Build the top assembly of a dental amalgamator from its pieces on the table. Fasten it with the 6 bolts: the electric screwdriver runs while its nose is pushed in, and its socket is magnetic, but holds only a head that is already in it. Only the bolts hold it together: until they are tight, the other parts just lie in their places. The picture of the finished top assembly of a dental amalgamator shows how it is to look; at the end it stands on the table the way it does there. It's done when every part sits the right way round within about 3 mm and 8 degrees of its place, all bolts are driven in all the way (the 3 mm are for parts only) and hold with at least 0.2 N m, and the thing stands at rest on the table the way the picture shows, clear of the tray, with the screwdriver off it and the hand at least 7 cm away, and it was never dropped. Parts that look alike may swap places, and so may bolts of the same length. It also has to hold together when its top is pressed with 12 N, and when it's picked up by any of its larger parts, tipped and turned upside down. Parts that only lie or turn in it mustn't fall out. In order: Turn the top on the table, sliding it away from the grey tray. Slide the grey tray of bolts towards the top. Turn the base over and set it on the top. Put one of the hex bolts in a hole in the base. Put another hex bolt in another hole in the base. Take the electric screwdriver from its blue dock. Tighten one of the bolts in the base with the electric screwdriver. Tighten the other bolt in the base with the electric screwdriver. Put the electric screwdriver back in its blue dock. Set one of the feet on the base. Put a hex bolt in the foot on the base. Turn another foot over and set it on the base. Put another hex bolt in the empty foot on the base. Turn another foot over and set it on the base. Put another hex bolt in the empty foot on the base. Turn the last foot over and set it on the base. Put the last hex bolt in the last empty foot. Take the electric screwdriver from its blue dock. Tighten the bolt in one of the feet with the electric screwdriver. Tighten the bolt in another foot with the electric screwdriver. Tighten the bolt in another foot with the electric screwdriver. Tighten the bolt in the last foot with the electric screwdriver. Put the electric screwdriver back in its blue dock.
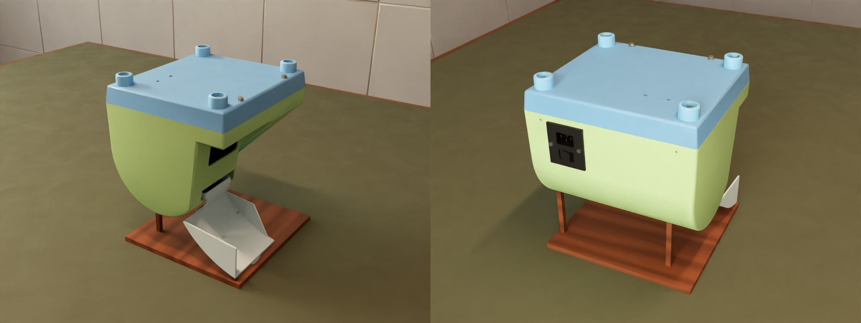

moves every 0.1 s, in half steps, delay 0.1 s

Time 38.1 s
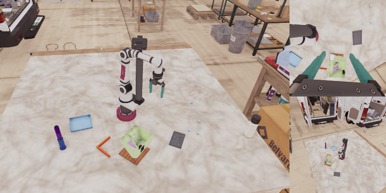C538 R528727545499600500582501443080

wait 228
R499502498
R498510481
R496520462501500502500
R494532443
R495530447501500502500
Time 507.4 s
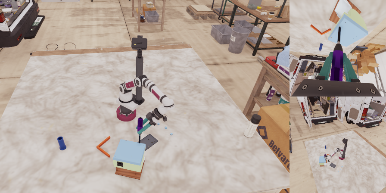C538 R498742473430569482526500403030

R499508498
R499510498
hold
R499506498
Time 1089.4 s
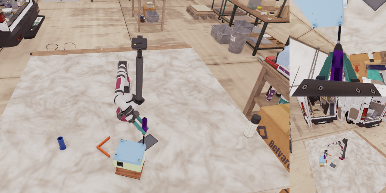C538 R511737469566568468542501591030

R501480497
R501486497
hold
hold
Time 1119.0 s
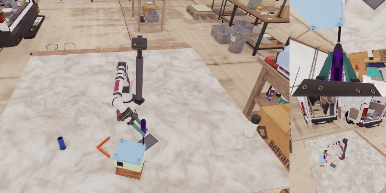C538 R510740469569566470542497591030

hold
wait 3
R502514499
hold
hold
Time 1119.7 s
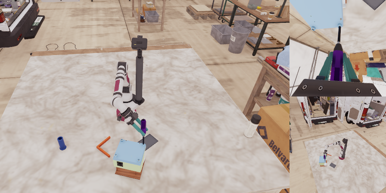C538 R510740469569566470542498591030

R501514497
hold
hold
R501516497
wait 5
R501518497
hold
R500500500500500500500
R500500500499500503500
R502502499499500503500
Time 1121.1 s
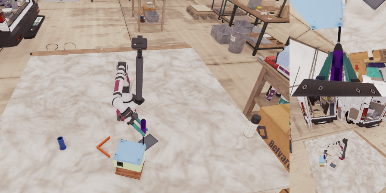C538 R510740469569566470542497591030

hold
hold
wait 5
R501504497499500503500
R503504497
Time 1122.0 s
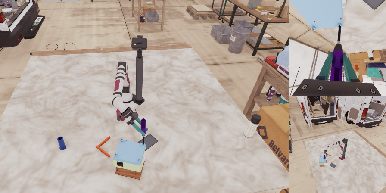C538 R510740469569566470542498591030

R503508497
R501510497
hold
R501508497
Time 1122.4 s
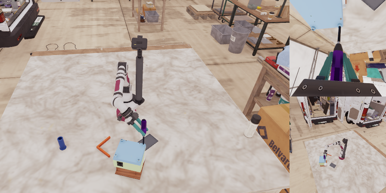C538 R511740469568567470542497591030

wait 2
R500508496
hold
R502508495
R505508496
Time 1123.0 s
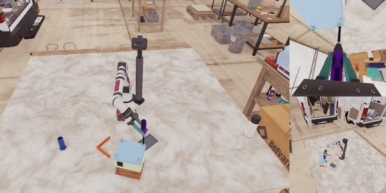C538 R511740468568567471542497591030

R504508498
hold
R502508499496500500500
R500510500
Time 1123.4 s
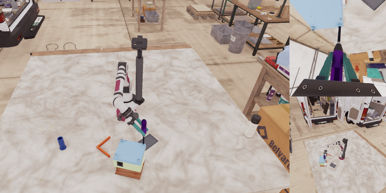C538 R511740468568567470542498591030

hold
R499510498
R498510496
R499510494
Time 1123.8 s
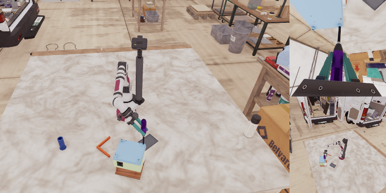C538 R510740469568566470542498591030

R501510493
hold
R503510497
hold
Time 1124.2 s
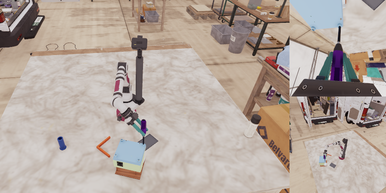C538 R510740468569567471542497591030

R501512497
R501512497
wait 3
R501514497
hold
hold
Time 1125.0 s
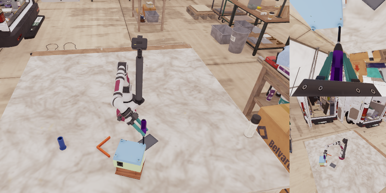C538 R510740469568566470542497591030

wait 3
R503516497
hold
R500498500500500500500
R501498497498500501500
hold
hold
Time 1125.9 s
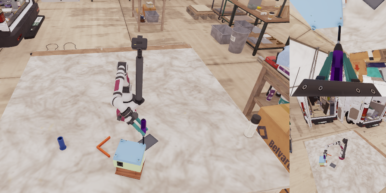C538 R510740469568566470542497591030

hold
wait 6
R501494497496500502500
R502486499
R502480499
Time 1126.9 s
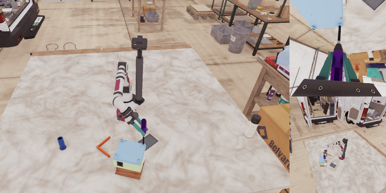C538 R511739468568567470542498591030

R502476499
R502478499
R501484502
R501490502
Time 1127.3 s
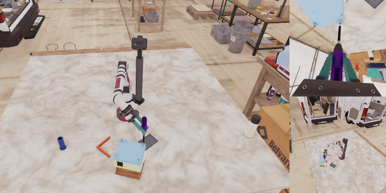C538 R511735468568567469542499591030

R500494500
hold
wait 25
R498500501
R497508503
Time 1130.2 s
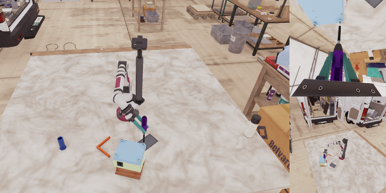C538 R511734468568567469542499591030

R497516503
R497518503
R498518501
R500512500
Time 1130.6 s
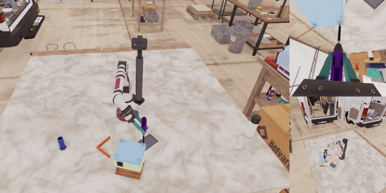C538 R511737469568567469542499591030

R500506500
R500502500
R500502500
R500502500
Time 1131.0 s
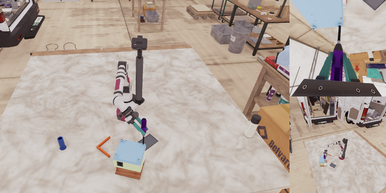C538 R511739469568567469542499591030

hold
hold
R499500498
hold
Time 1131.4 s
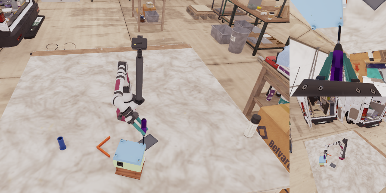C538 R511739469568567469542499591030

hold
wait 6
R499504498
R499506498
R499508498
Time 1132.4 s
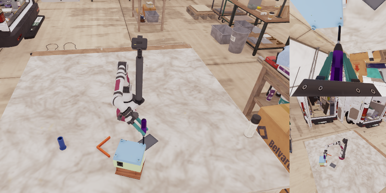C538 R511739469568567470542498591030

R498510496
hold
R499508498
hold
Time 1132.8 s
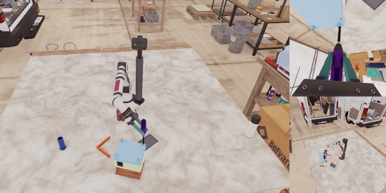C538 R510740469569566470542497591030

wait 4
R501508497
hold
hold
hold
R499508498
hold
R497508499
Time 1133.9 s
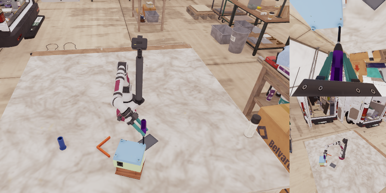C538 R510740469569566470542498591030

R498508496
hold
R500510496
hold
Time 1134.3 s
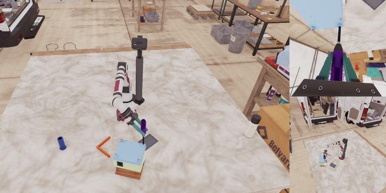C538 R510740468569566470542497591030

hold
hold
R501510497
R501512497
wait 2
R499498498498500501500
hold
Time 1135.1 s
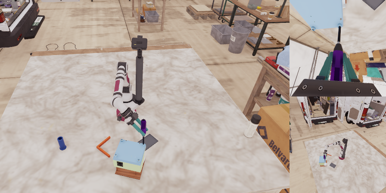C538 R510740469569566470542497591030

R502502499
hold
hold
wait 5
R501496497496500502500
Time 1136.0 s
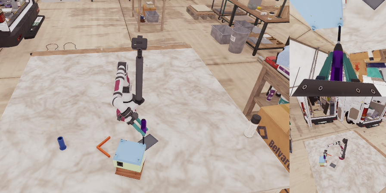C538 R510740469569566470542497591030

R501486497
R501480497
R502476499
R501478502
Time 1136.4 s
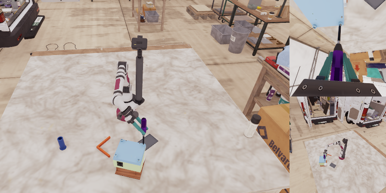C538 R511737468568567469542499591030

R501480502
R500486500
hold
hold
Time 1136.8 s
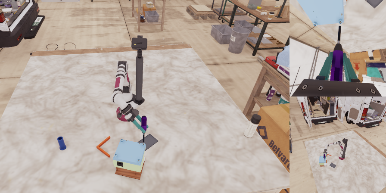C538 R511734468568566469542499591030

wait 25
R500504500
R501514502
R499522503
R499520503
